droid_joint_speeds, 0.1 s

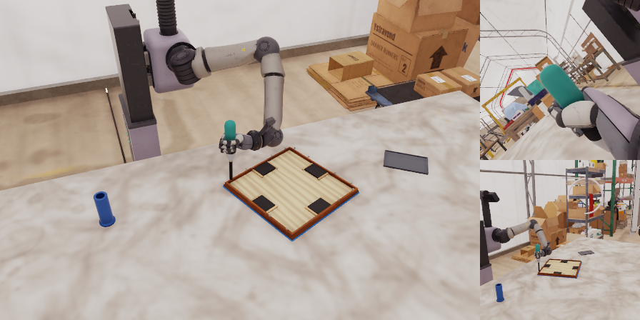R joints 109 20 -53 105 139 74 51, 74 -534 176, -69 -72 9, -71 70 9, 0, tips 30 49 89, 16 28 65, 5 26 63, -7 23 60. Torso joints 664. Base. Camera -233 -1495 914, 28 74 -61, 94 -35 0

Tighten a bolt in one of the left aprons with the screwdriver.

[-0.01, 0.00, 0.01, -0.01, 0.00, 0.00, 0.01, 1.00, 0.000, 0.000, 0.000, 0.000, 0.000, 0.000, 0.000, 0.000, 0.000, 0.000, 0.000, 0.000, 0.000, 0.000, 0.000, 0.00]
